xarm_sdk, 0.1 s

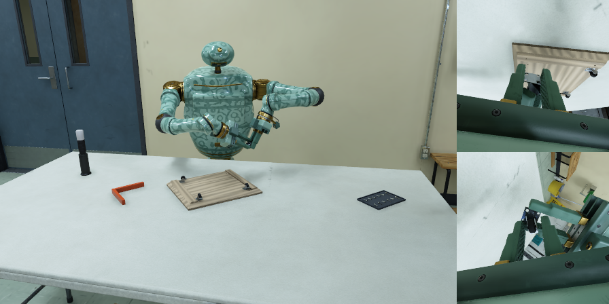R 551 124 145, -27 82 -50, -69 20 69, 24. L 539 141 132, 22 -45 -87, 94 33 7, 23. Base. Camera 2025 8 578, -95 2 -30, 3 100 -2
right.set_servo_cartesian([551.1, 124.1, 145.1, 126.1, 31.2, -141.4])
right.set_gripper_position(187)
left.set_servo_cartesian([539.2, 141.2, 131.6, 175.6, 29.7, 106.9])
left.set_gripper_position(176)
base.move(0.0, 0.0, 0.0)

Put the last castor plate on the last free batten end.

right.set_servo_cartesian([551.7, 124.2, 144.5, 126.1, 31.3, -141.4])
right.set_gripper_position(2)
left.set_servo_cartesian([539.2, 141.1, 131.6, 175.6, 29.7, 107.0])
left.set_gripper_position(0)
base.move(-0.1, -0.2, 0.0)
